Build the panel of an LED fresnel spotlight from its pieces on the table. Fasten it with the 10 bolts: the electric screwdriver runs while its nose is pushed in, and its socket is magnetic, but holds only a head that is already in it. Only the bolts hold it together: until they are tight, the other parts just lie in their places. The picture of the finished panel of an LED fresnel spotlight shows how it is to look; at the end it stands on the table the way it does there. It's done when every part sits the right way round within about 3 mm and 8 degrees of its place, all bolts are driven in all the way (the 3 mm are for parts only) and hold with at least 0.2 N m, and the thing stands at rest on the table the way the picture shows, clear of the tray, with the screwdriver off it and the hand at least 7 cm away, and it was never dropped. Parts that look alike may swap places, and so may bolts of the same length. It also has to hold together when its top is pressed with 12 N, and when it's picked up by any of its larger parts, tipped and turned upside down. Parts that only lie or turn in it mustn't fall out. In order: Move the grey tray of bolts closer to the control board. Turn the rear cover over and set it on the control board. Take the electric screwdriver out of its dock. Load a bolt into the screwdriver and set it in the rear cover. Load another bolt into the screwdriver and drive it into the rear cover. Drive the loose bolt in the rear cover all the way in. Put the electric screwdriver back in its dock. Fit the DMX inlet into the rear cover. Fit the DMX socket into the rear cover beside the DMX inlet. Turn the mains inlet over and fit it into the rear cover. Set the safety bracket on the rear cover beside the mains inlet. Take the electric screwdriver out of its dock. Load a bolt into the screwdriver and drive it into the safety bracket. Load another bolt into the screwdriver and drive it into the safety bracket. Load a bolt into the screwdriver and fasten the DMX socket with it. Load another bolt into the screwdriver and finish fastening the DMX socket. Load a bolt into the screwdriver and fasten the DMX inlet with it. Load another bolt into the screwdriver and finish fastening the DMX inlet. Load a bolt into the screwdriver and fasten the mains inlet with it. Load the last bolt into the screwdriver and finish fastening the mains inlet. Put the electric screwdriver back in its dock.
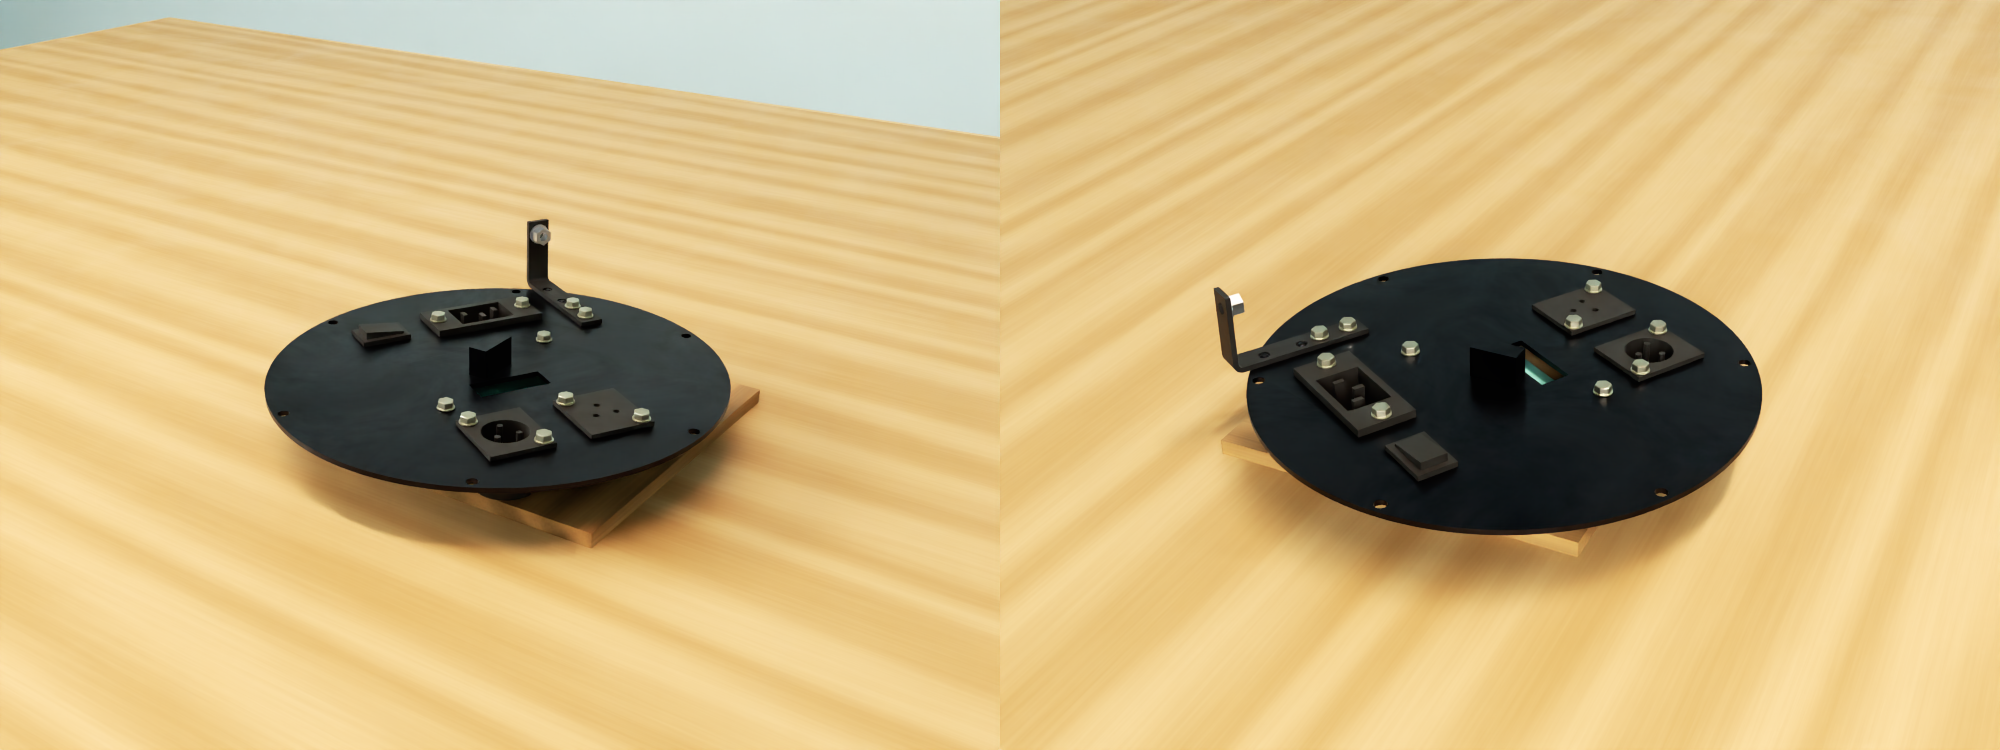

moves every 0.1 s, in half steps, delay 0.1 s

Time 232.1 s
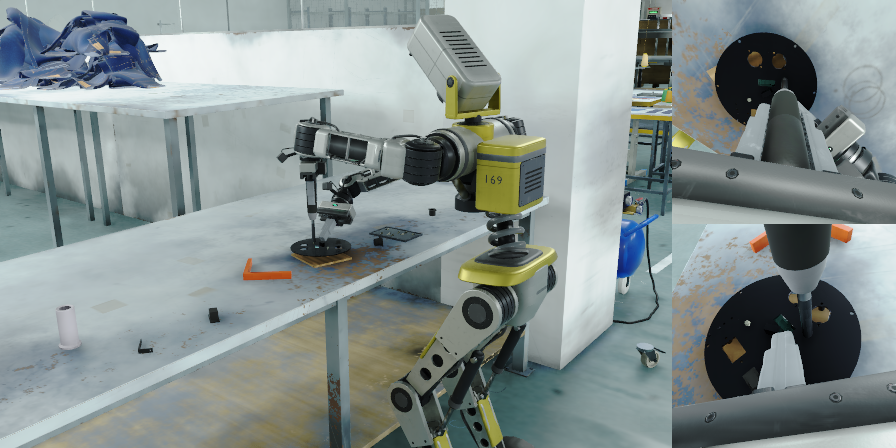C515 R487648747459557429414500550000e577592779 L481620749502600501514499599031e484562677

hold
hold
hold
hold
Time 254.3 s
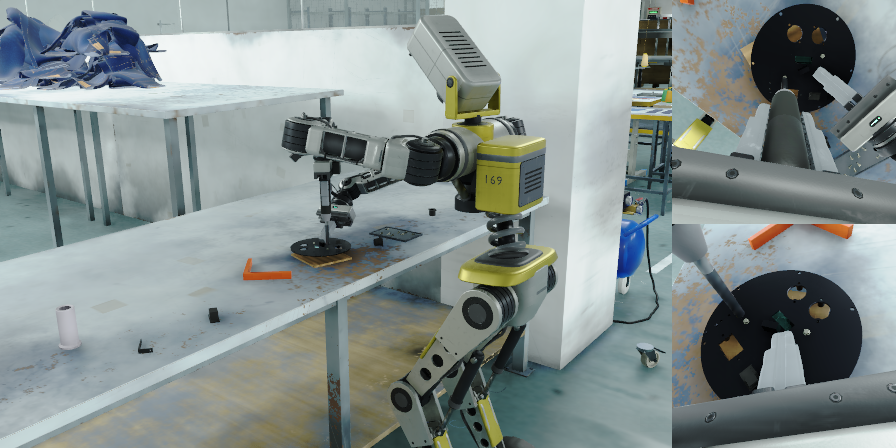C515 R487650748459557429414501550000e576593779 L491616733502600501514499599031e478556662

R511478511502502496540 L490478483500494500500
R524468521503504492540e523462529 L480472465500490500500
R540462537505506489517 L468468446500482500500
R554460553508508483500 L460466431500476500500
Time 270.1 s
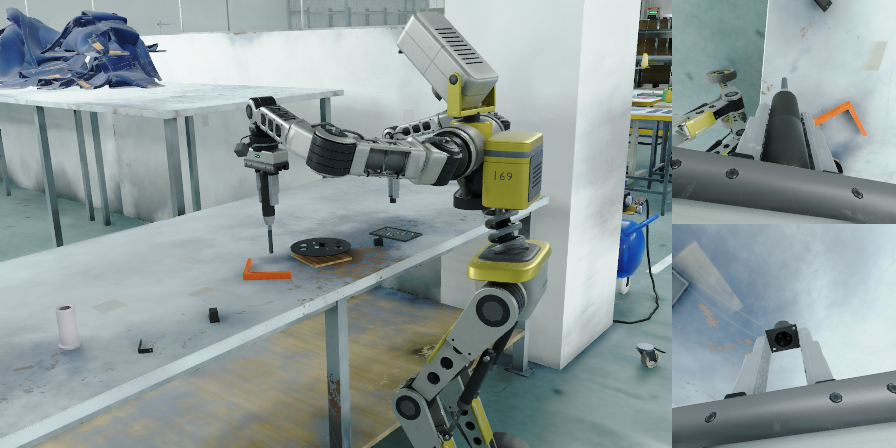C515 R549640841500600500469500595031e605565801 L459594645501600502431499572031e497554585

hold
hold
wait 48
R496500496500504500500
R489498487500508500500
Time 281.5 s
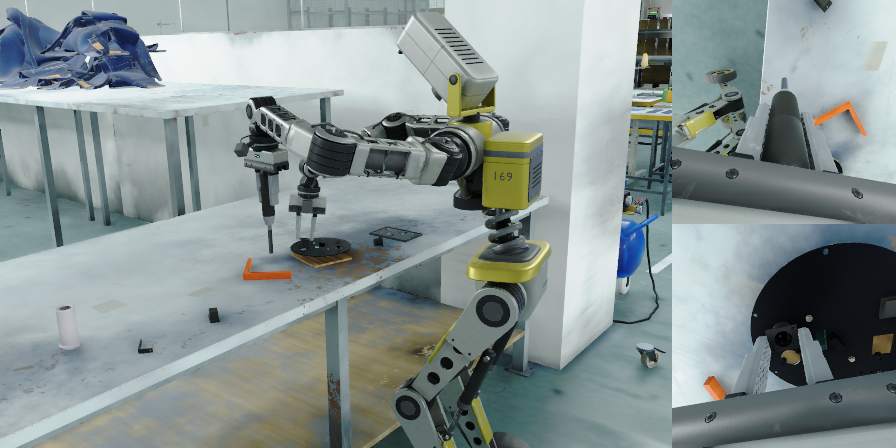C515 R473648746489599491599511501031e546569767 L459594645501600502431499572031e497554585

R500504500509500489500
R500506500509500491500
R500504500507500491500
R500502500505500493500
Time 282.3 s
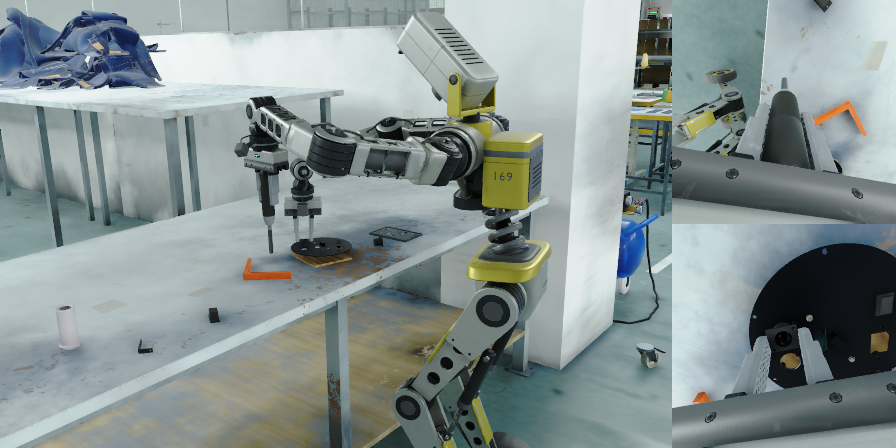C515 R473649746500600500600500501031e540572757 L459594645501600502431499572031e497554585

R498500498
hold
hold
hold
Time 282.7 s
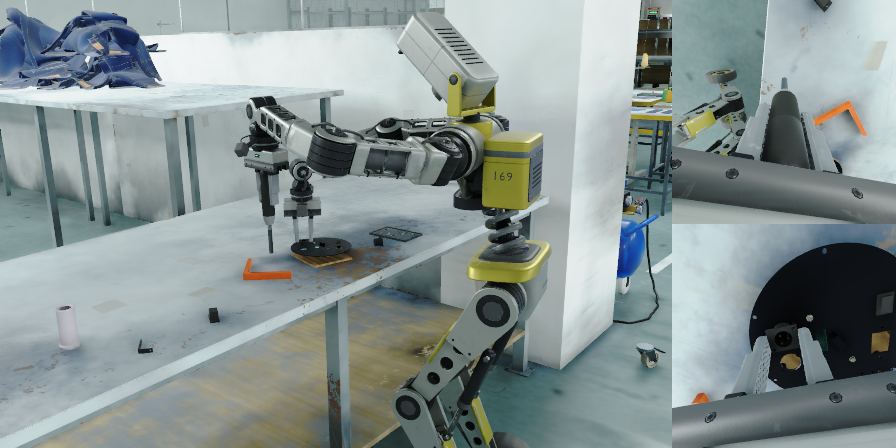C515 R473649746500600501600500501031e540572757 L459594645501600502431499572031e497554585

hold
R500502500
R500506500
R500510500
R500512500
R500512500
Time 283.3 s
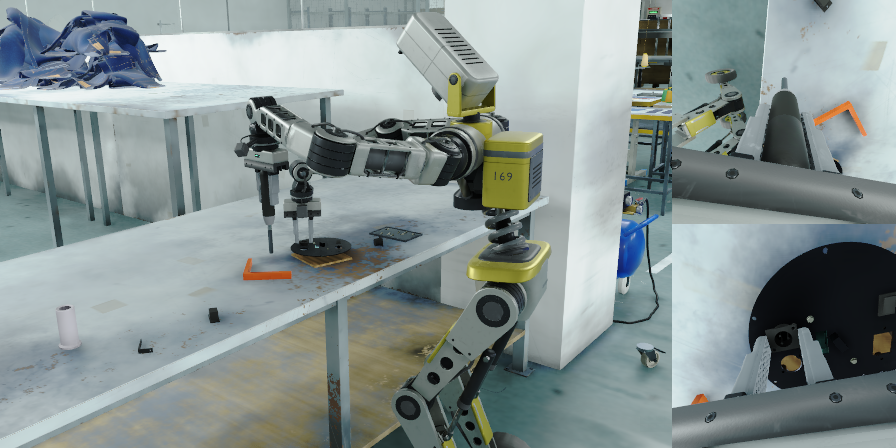C515 R473650746500600500600500501031e540572757 L459594645501600502431499572031e497554585

R500510502
R502506500
hold
hold
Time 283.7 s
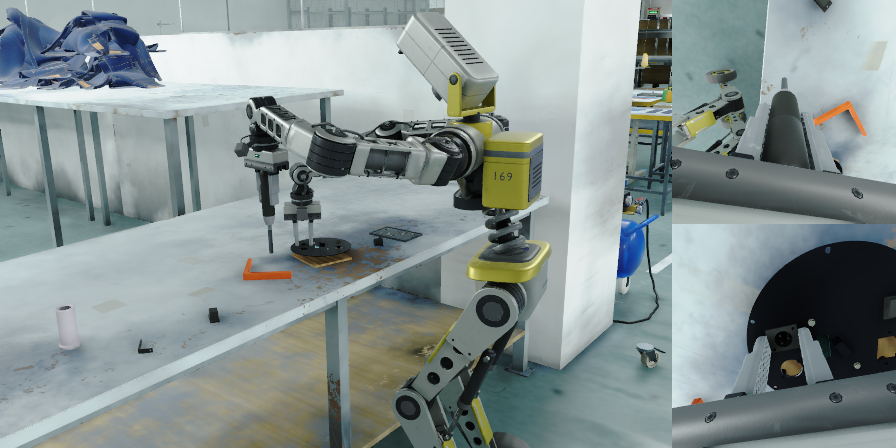C515 R473652746500600500600500501031e540574756 L459594645501600502431499572031e497554585

hold
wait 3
R502502500500500500514
R502502500500500500504
hold
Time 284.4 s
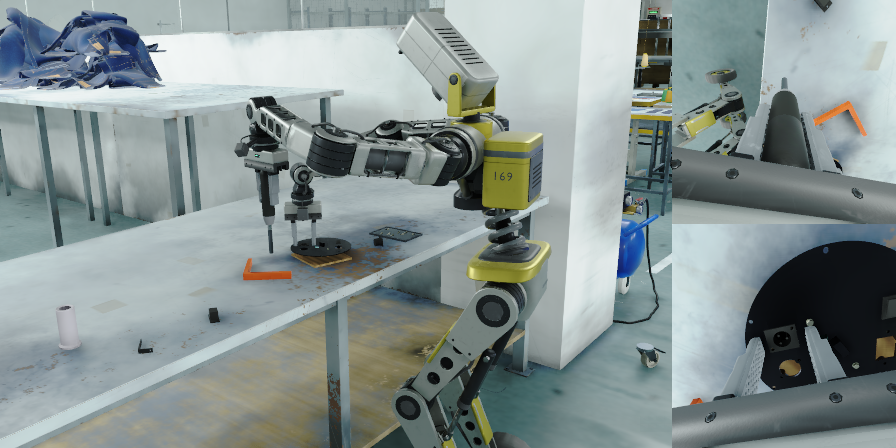C515 R473652746500600500600500501041e540573757 L459594645501600502431499572031e497554585

R498494502
R498484502
R498468500
R500460498
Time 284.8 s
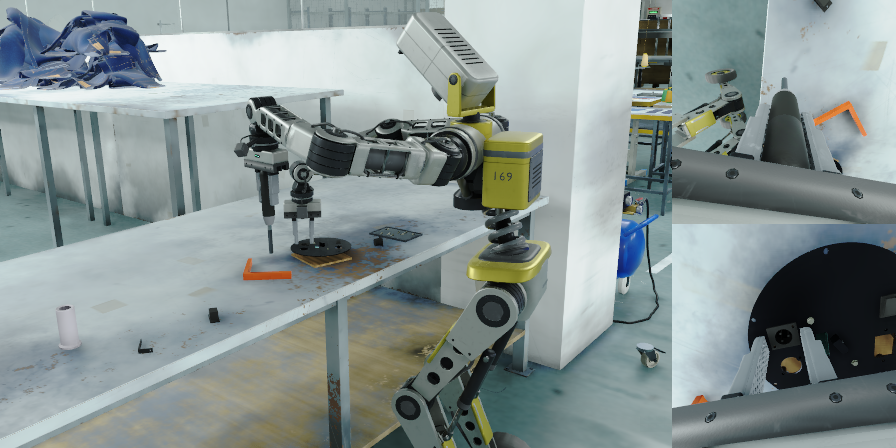C515 R473650746500600500600500501035e540573757 L459594645501600502431499572031e497554585

R500464500
R500476500
hold
hold
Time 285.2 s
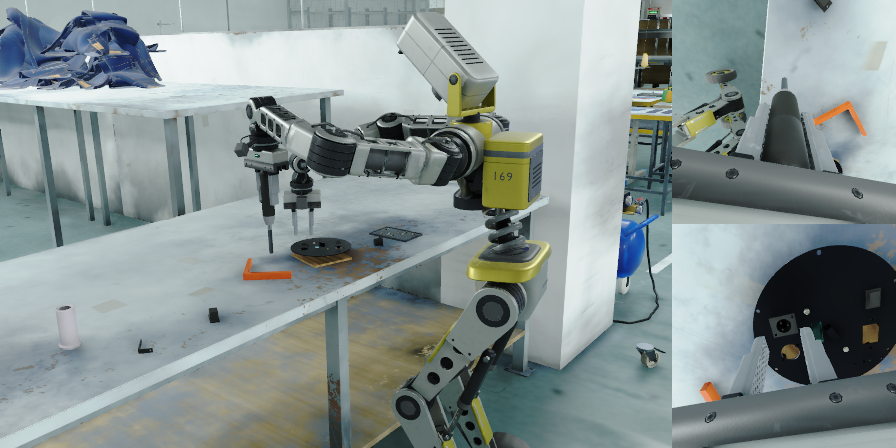C515 R473643746500600500600500501035e541568759 L459594645501600502431499572031e497554585

R502500500
hold
hold
hold
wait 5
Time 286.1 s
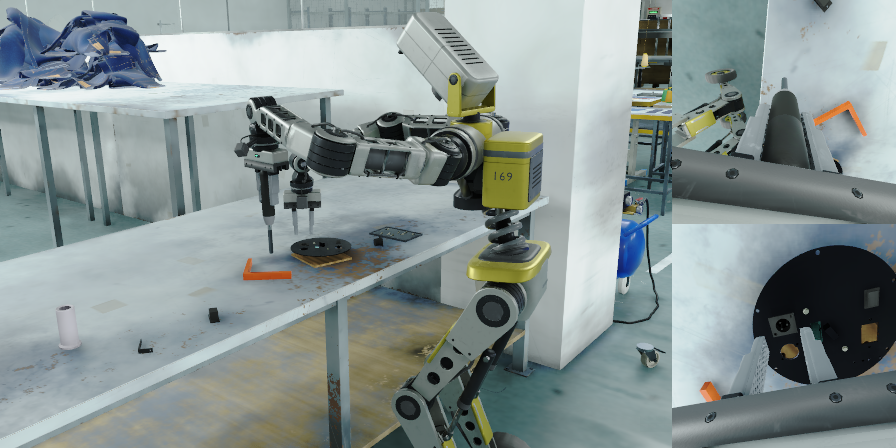C515 R473643746500600500600500501035e541568759 L459594645501600502431499572031e497554585

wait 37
R500494500500496500500
R500486500500490500500
R500478500500476500500
R500472500500462500500
R502470500500450500500
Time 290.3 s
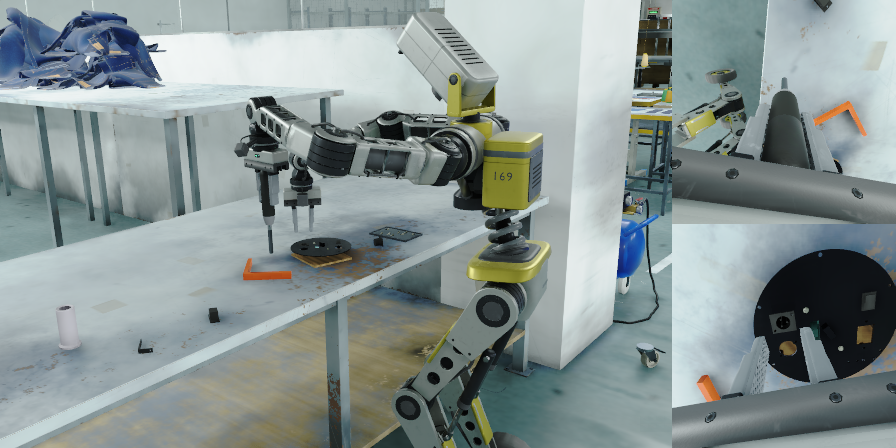C515 R473640746500600500599500515035e541566760 L459594645501600502431499572031e497554585

R502472500500444500500e502480502
R502478500500454500500
R500486498500468500500
R500492500500484500500
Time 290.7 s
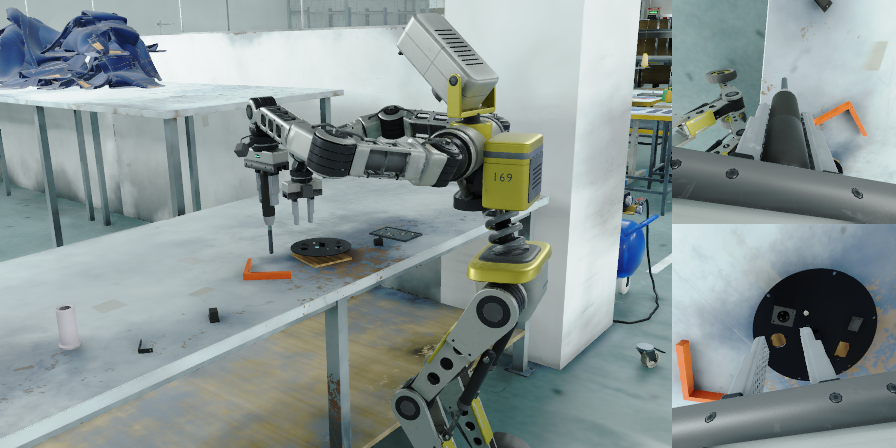C515 R473634746500600500587500548035e542562760 L459594645501600502431499572031e497555585

R500498500
hold
hold
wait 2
R502500502 L500498502 B500500497
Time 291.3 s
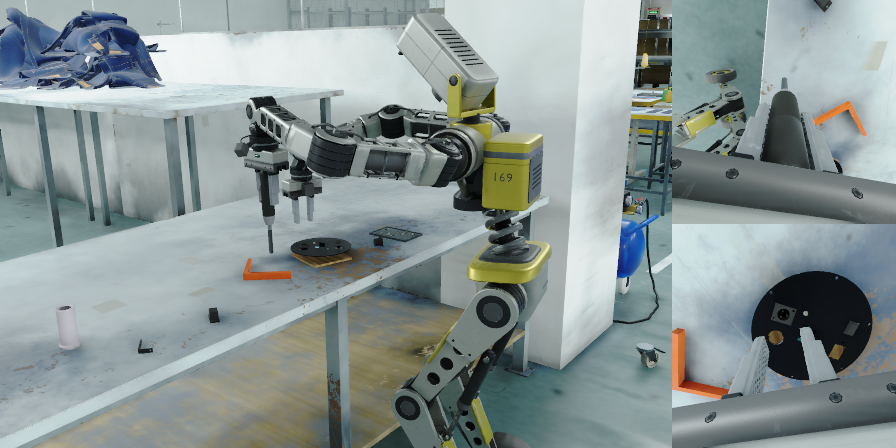C515 R473634746500600500585500552035e542562760 L459594645501600502431499572031e497555585

R505500507 L499498508500502500500 B500500491
R508500515500504500500 L498498516500504500500 B500500485
R512500522500506500500 L497498522500504500500 B500500479
R514500522500506500500 L497498524500504500500 B500500474
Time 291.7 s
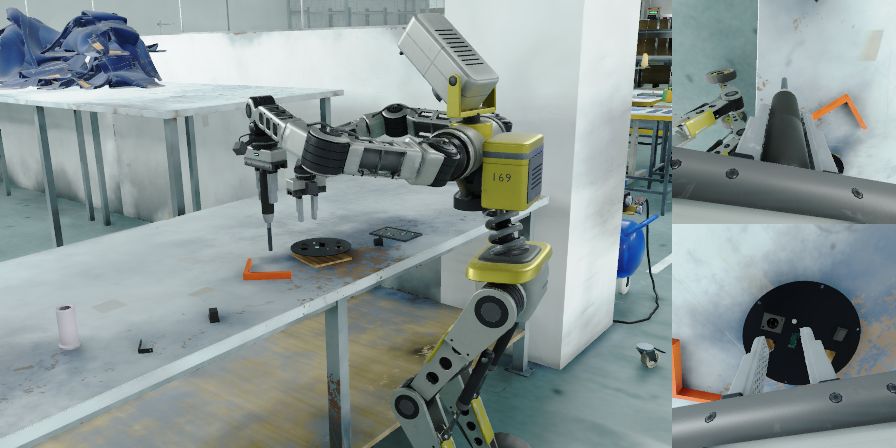C515 R477634751500600500588500548035e545562763 L457594651501600502434499575031e494554589

R516500520500504500500 L497498526500506500500 B500500468
R518500520500504500500 L497498526500506500500 B500500462
R518500522500506500500 L499498526500504500500 B500500456
R518498520498506500500 L501498524500504502500 B500500451
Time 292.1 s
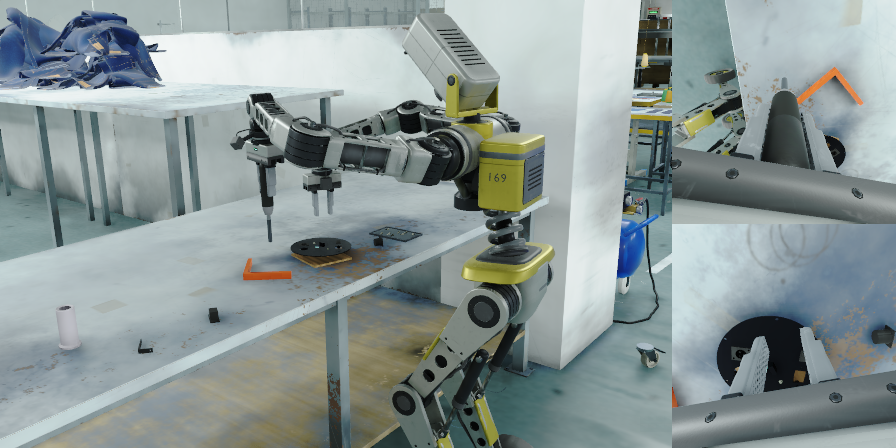C515 R490634767500600500594500535035e557561771 L456594671502600502446499584031e484553603

R516498516498504500500 L501498524500506502500 B500500446
R516500514500504500500 L503498523 B500500442
R516500514500504500500 L504498521500504500500 B500500438
R517500512500504500500 L504498519500504500500 B500500434
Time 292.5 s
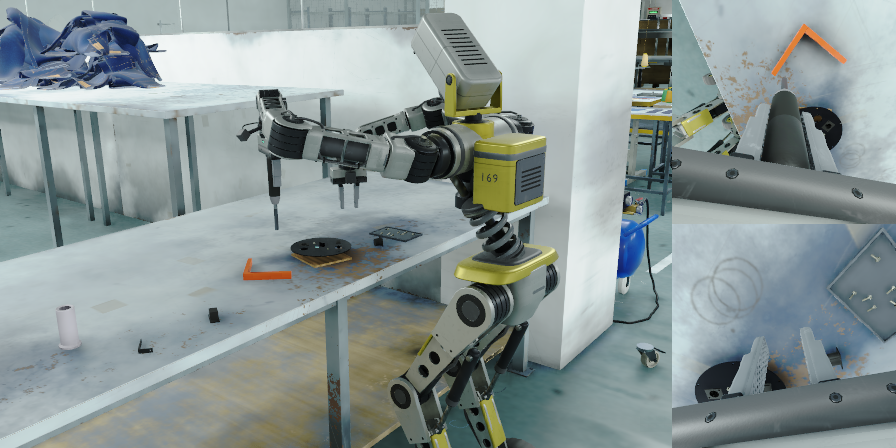C515 R515634789500600500599500512035e584560780 L460594703501600501466499594031e471552633

R517500510500504500500 L506498517500504500500 B500500430
R515500508500504500500 L506498515500504500500 B500500426
R515500508500504500500 L506496515500504500500 B500500424
R513500506 L507496513 B500500421
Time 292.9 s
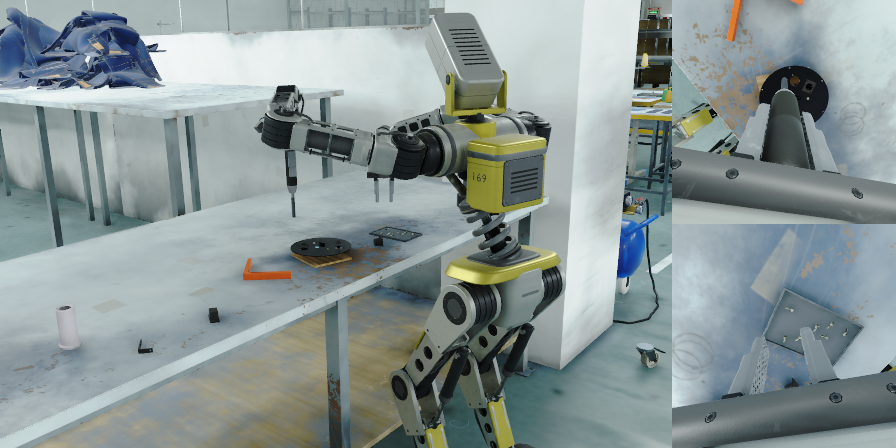C515 R542634803500600500600500490035e604559781 L470594731502600501488500599031e467551656

R512500503500502498500 L505498509502502500500 B500500419
R510498501 L505498509 B500500418
R508498501500502500500 L505498507500502500500 B500500417
R508500501 L505498505 B500500416
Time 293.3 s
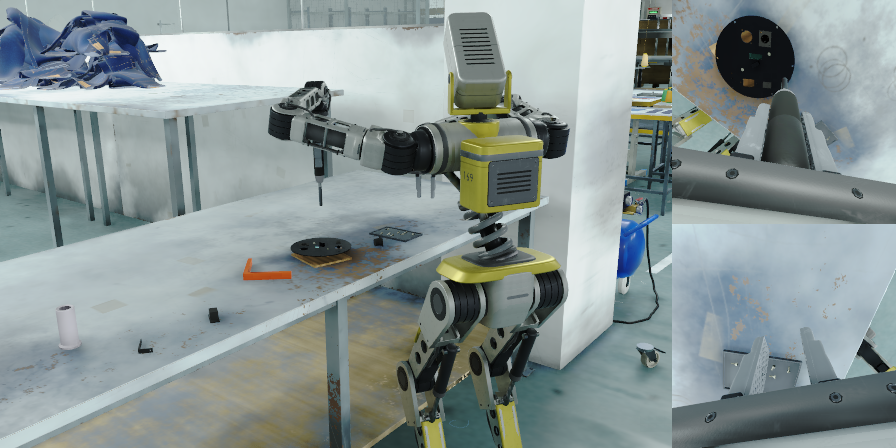C515 R578634811500600500594500465035e633559775 L490594762502600501514499599031e468551689

R506500501500502500500 L504498502 B500500415
L502498500 B500500415
B500500416
B500500417
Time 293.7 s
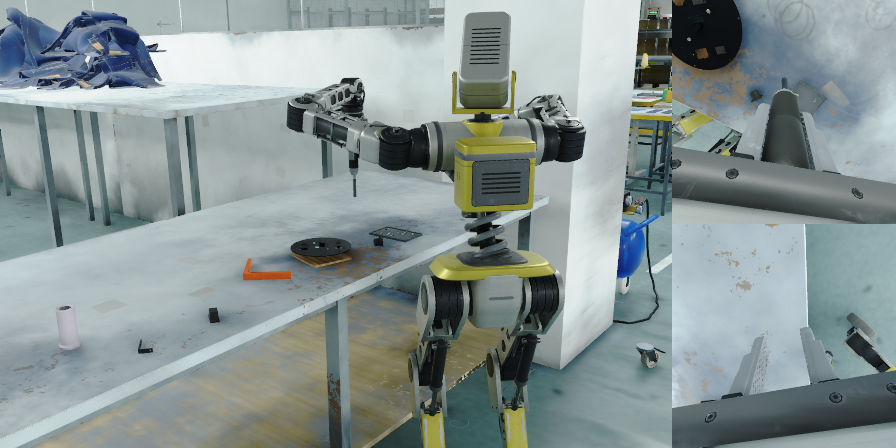C515 R620634809500600500579500438035e665558757 L521594788502600500543499590031e480551729

R498500500 L498498498 B500500419
R494500499500498500500 L494498497 B500500420
R492500501 L492498497 B500500423
R492500503500498500500 L493498495500498500500 B500500426
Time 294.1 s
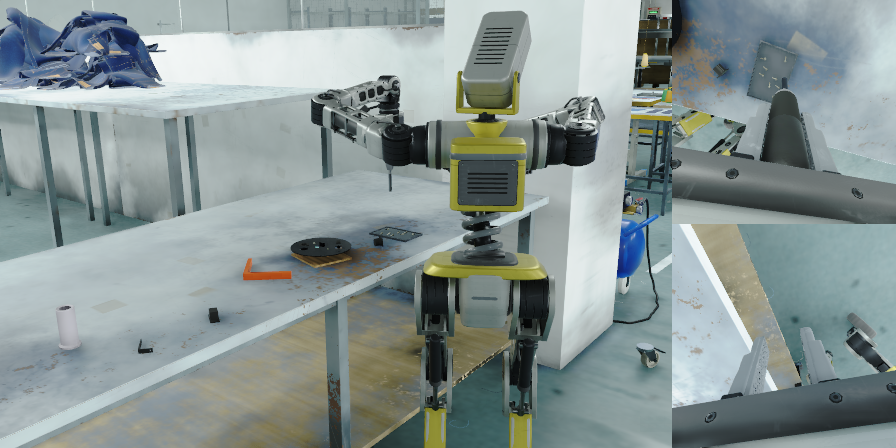C515 R648634801500600500564500423035e679558742 L547594800502600499561499579031e493551748

R489500505500498500500 L491498495 B500500429
R487500505500498500500 L488496497500498500500 B500500432
R489500507500496500500 L486496498500496500500 B500500436
R487500509 L484498498 B500500440
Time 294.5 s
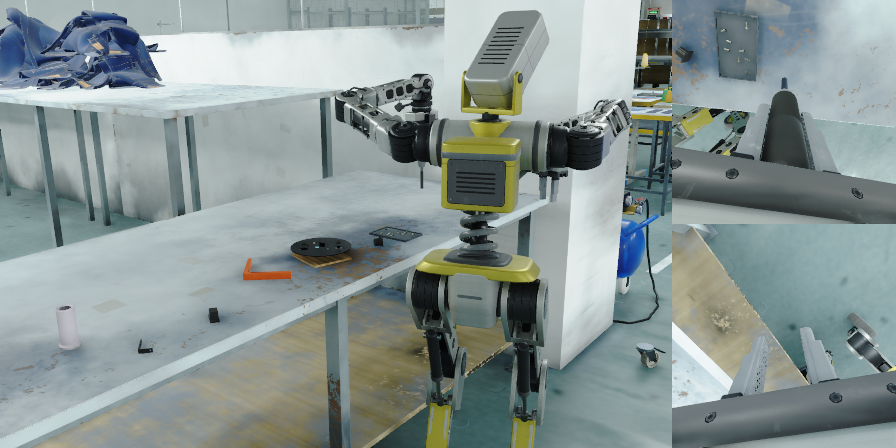C515 R675634786500600500546500411035e692559718 L576593807502600499577500564031e514551771

R485500510500496500500 L482498498502496500500 B500500444
R485500510500496500500 L482498498500496500500e483496492 B500500449
R484500512500496500500 L480498498500496500500 B500500455
R482500514500496500500 L478498497500496500500 B500500460
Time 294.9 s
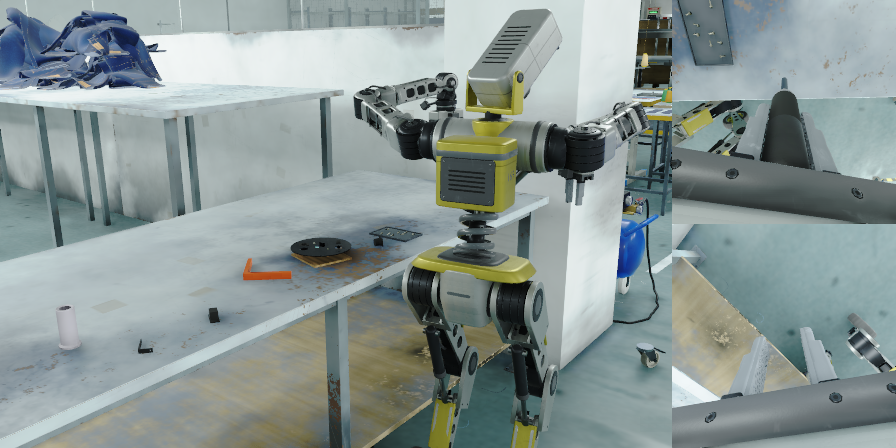C515 R688634775500600500535500406035e695560707 L592593808502600499584499555031e525551779

R482500516500496500500 L476500499500496500500 B500500465
R482498516500494500500 L476498501500496500500 B500500471
R484498516 L476498501500494500500 B500500477
R482500518500494498500 L476498501500494500500 B500500483
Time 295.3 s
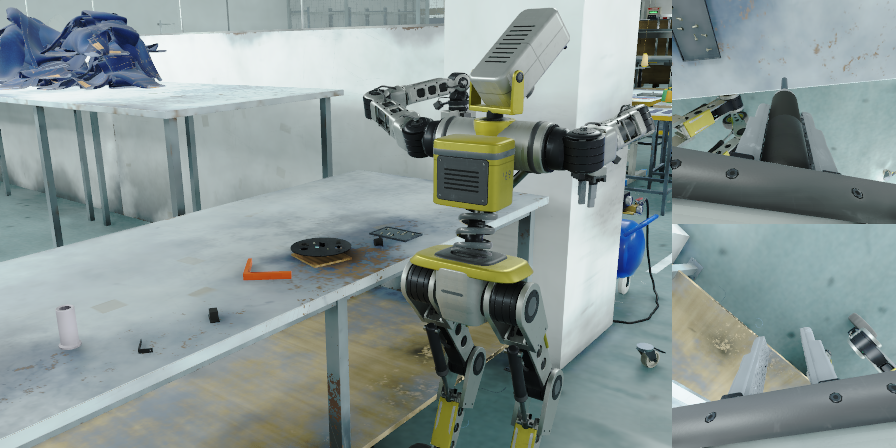C515 R694634768499600500529500404035e695561699 L600594808501600499587499549031e533553785

R482500520500494498500 L476498501500494500500 B500500489
R480500520500494500500 L474498501500494500500
R482500518500496500500 L474498501500496500500 B496500499
R486500514500496500500 L478498499500496500500 B486500500
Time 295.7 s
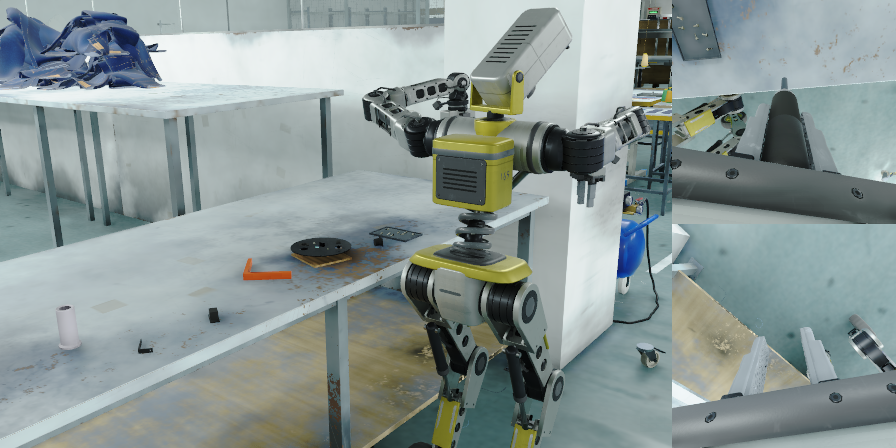C515 R693634770500600500531500405035e693562700 L598594808501600499586500551031e532554785

R491498507 L486496498 B474500500
R494496501 L492494497 B463500500
L496496498 B454500500
B446500500
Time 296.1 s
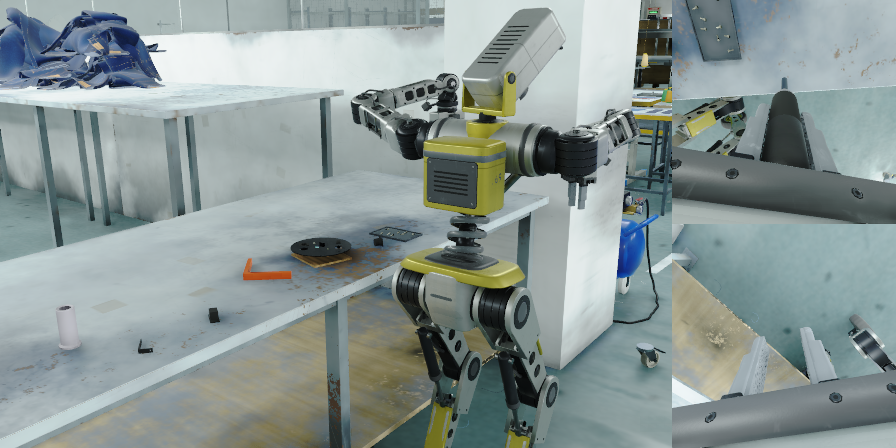C515 R681634760500600500532500405035e680562690 L586594797501600498585500552031e519554773

B440500500
B437500500
B435500501
R500500500 B436500501
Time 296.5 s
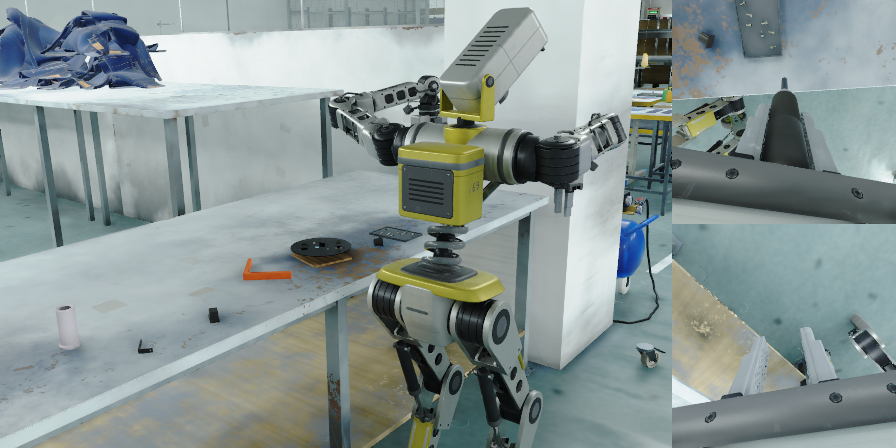C515 R665634743500600500532500405035e667562675 L570594779501600499585500552031e506554758

B439500500
B443500500
B450500500
B459500500
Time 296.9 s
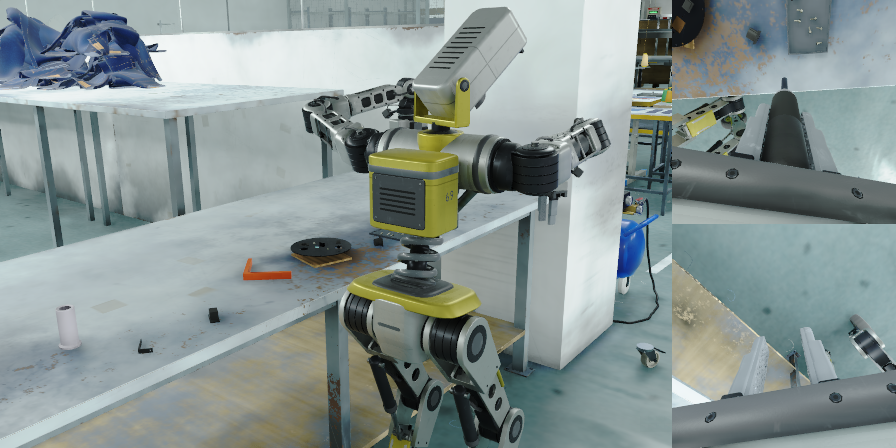C515 R648634723500600500532500405035e649562655 L552594759502600499585499552031e488555737

B469500500
B479500500
B490500500
R500502502500498500500 L500498502500498500500 B498500503
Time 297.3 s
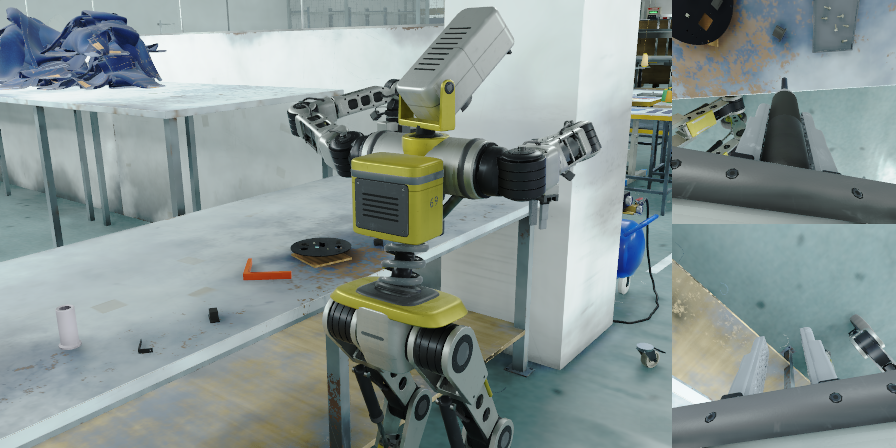C515 R639633713500600500532500405035e639562643 L544593749502600499585499552031e478555725

R495502507 L494500501 B501500510
R484500514500496500500 L482498500500496500500 B501500519
R476498519500494500500 L470498498500494498500 B500500527
R473500521500492500500 L466498498500494500500 B499500534
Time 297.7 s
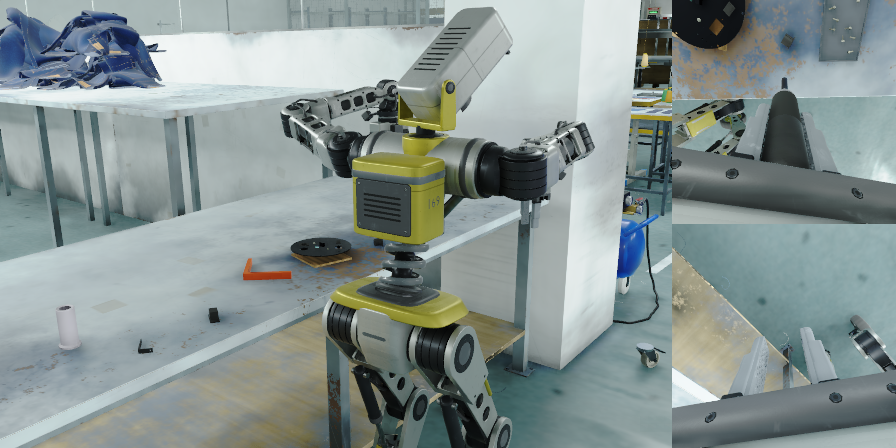C515 R631634721500600500540500408035e635563651 L534594749502600499581499559031e469556721

R473500521500492500500 L466498498500494500500 B499500542
R474498519500494500500 L466498496500492500500 B500500549
R474500519500494500500 L468498494500492500500 B500500555
R474502517500494500500 L470498494500494500500 B500500561
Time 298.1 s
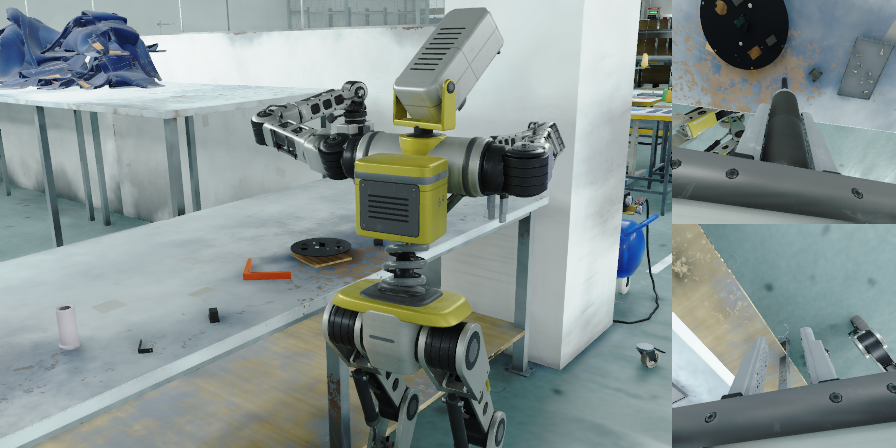C515 R612634734500600500555500416035e625565662 L511594746502600499570499572031e454557710

R474500513500494500500 L473498493500494500500 B500500567
R477498509500494498500 L477498491 B500500571
R479500508 L481498492500496500500 B500500575
R481500506502496500500 L485498492500496500500 B500500578
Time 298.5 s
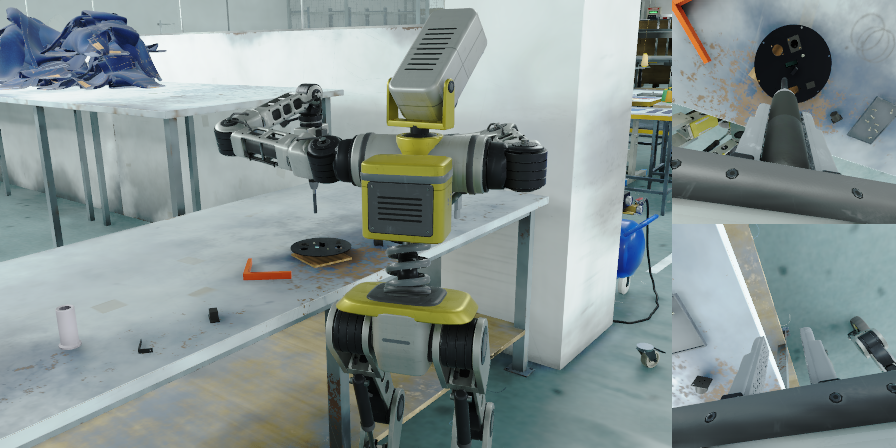C515 R580634748500600499574499433035e605567679 L479594734503600500550499587031e434559687

R483500504 L487498490500496500500 B500500580
R488500503500498500500 L491496491 B500500581
R492498501500498500500 L493496493 B500500582
R494498499 B500500582
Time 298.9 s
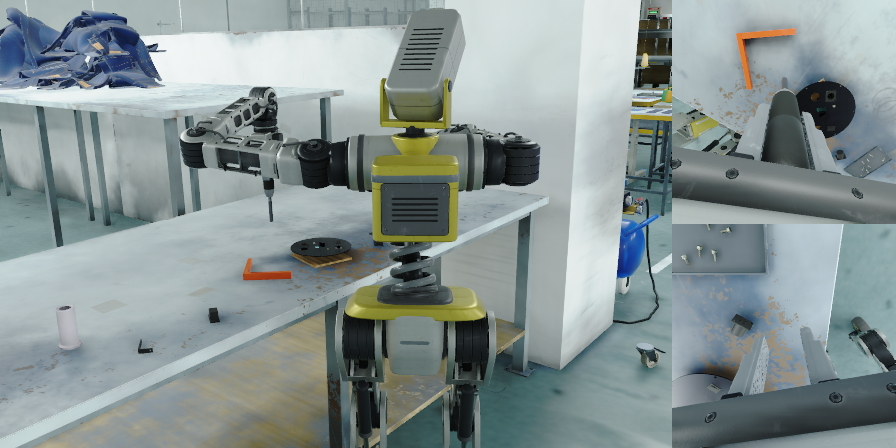C515 R537634753500600499591500458035e577569694 L445593710503600501522499598031e415561648

B500500581
R502500500 L502498502 B500500579
R508500501 L504500504 B500500576
R512500503500502500500 L505500507 B500500572
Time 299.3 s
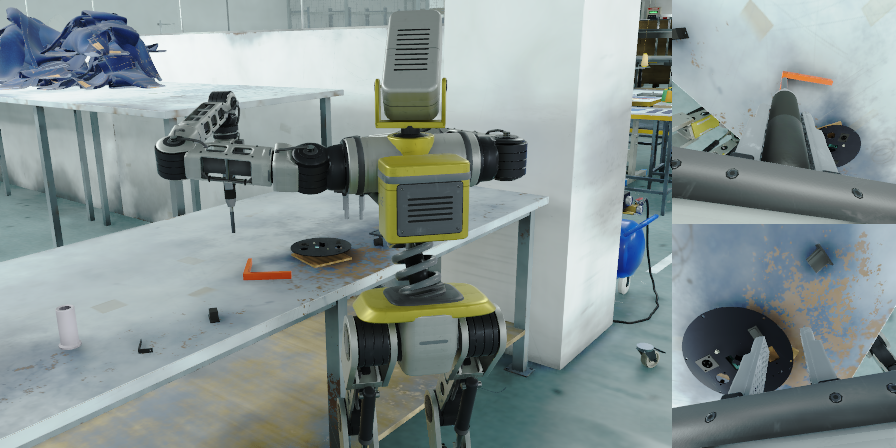C515 R508634749500600500598500478035e562569699 L427594688502600501501499600031e411561624

R515500506500504500500 L509498511498502500500 B500500567
R515500506500504500500 L508496515498504500500 B500500562
R519500506500504500500 L510498517500504502500 B500500557
R521500509500504500500 L510498519502504502500 B500500551
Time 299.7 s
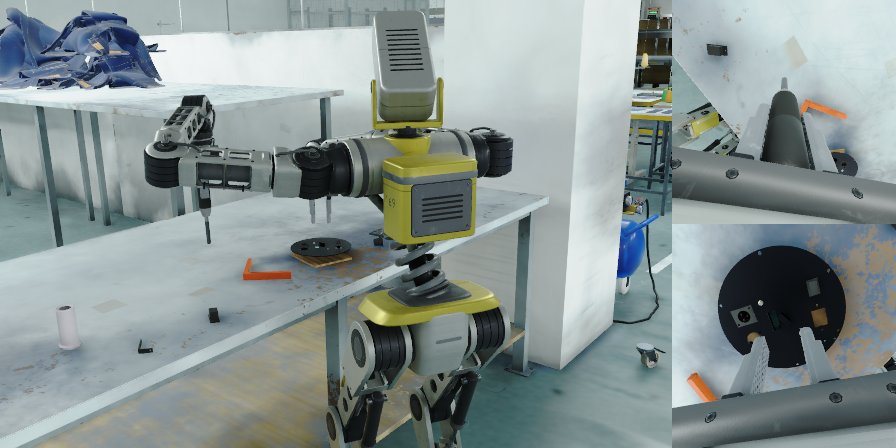C515 R484634741501600500600499495035e546568704 L416594666502600501483500599031e411560599

R523500511500506502500 L509498523500506500500 B500500544
R525500513500506502500 L511498527500506500500 B500500537
R528498515500506500500 L511498529500506500500 B500500529
R530498516500506500500 L511496529500506500500 B500500521
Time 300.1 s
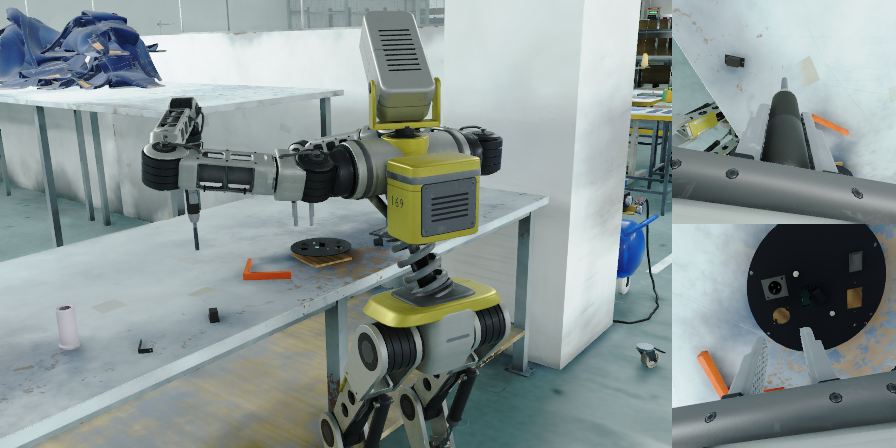C515 R473634736500600500600500504035e539566708 L412594655502600501474499597031e414558586

R532500518500508500500 L510498531500508500500 B500500512
R532502518500508500500 L512498534500508500500e499482528
R530500516500506500500 L512498532500506500500
R523500511500504500500 L509496523500504500500
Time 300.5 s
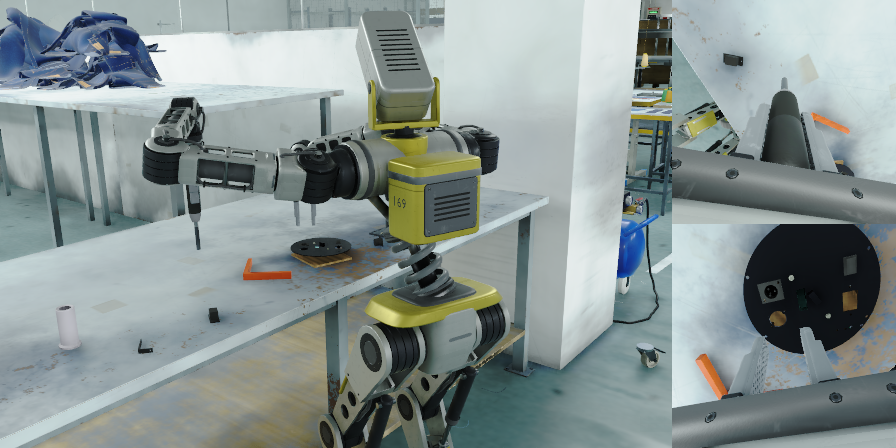C515 R476634737500600500600500502035e542564713 L413594658502600501477499597031e414556586

R513500506 L505498513500504500500
R504500502500502500500
hold
R500500498 L500498500
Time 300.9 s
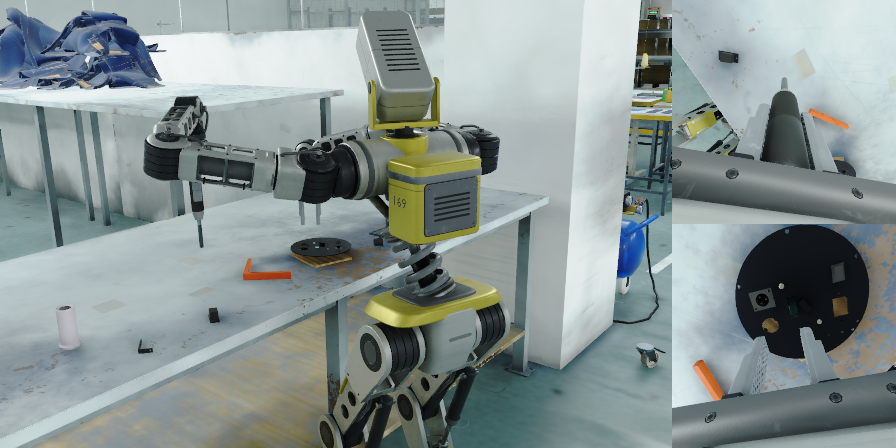C515 R479634739500600500600500500035e545563715 L413594660502600501479499598031e414554590

hold
hold
R502500502 L502498502
R500500500 L500498500
hold
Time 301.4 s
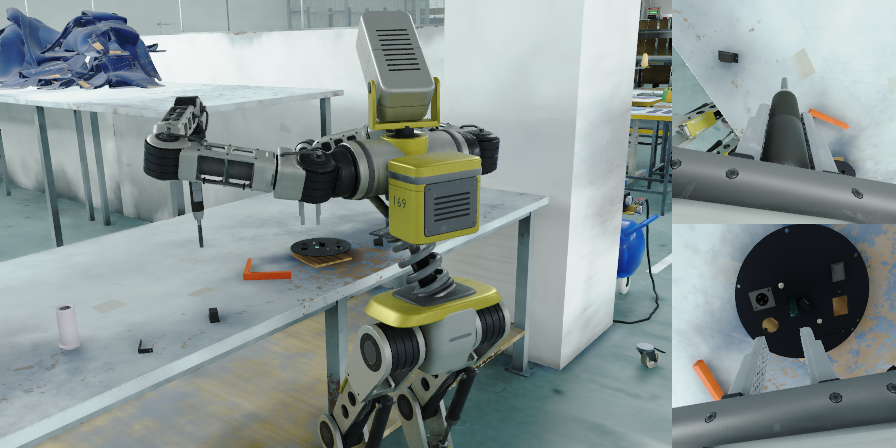C515 R479634739500600500600500500035e545563715 L414594661502600501479499598031e414554590

hold
hold
hold
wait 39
L495498493500496500500
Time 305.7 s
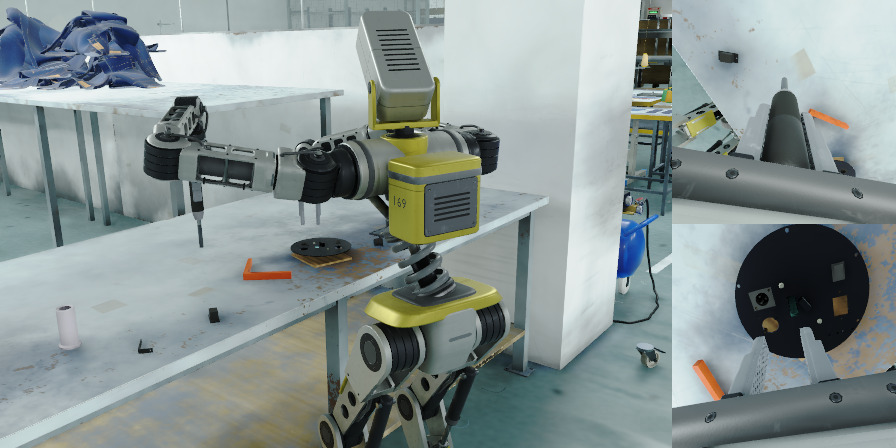C515 R479634738500600500600500500035e545563715 L413594660502600501479499598031e414554590

L486498484500492500500
L471498470500486500500
L455500454500478500500
L440500443500470500500
